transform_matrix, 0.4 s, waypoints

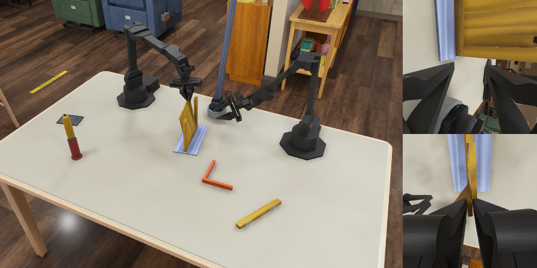R 185 -69 939, -4 16 -99, 20 -97 -17, 5. L 119 48 852, 36 -83 -43, 5 -44 90, 38. Camera 1441 582 1843, -71 -33 -62, -43 90 0
right matrix: 0.979 0.201 -0.042 0.185 0.205 -0.965 0.163 -0.069 -0.008 -0.168 -0.986 0.939; gripper: 0.005
left matrix: 0.931 0.050 0.361 0.119 0.345 -0.442 -0.828 0.048 0.118 0.896 -0.429 0.852; gripper: 0.038

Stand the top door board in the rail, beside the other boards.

right matrix: 0.980 0.196 -0.045 0.185 0.200 -0.968 0.153 -0.068 -0.014 -0.159 -0.987 0.934; gripper: 0.022
left matrix: 0.931 0.051 0.363 0.119 0.347 -0.442 -0.827 0.047 0.118 0.896 -0.429 0.852
